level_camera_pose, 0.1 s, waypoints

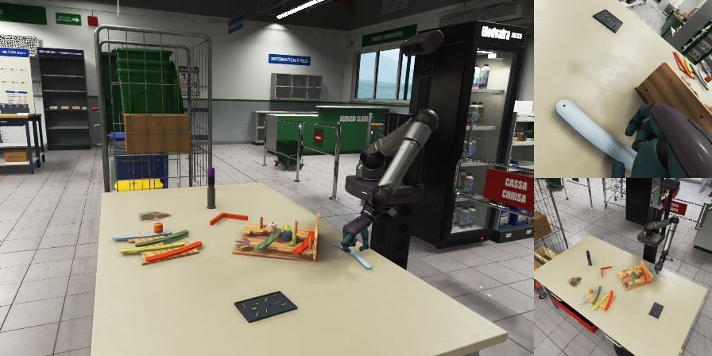R 342 559 1279, 0 100 -4, -93 -1 -36, 23, tips 17 20 107, 16 73 108, 6 44 74, -10 40 66, -21 39 60. Base. Camera 573, 1 22 98, 100 -3 0
R585640570500600496407499464023t500500500i500500500m500500500r500500500l500500500 B500500500

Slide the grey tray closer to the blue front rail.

R585636570500600496407499464022l500500499
